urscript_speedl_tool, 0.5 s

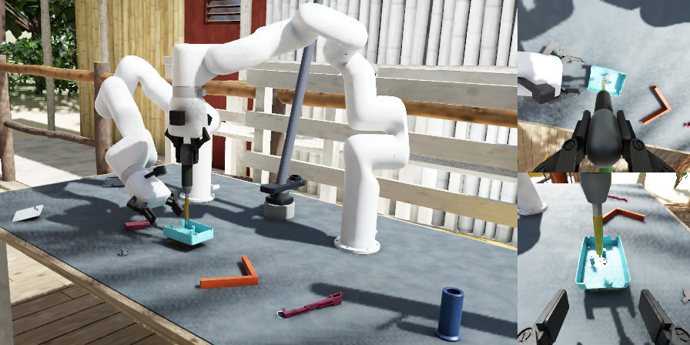R -244 452 1400, 65 50 -56, -65 0 -76, 89. L -179 267 1351, 1 100 0, 90 0 -44, 35. Camera 518, 1 22 97, 100 -4 0

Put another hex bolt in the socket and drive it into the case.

speedl(in_tool([0.002, -0.002, 0.064, 0.04, 0.00, -0.02]), a=5) # right
rq_move(0) # right
speedl(in_tool([0.002, 0.004, 0.033, 0.00, 0.00, 0.00]), a=5) # left
rq_move(255) # left
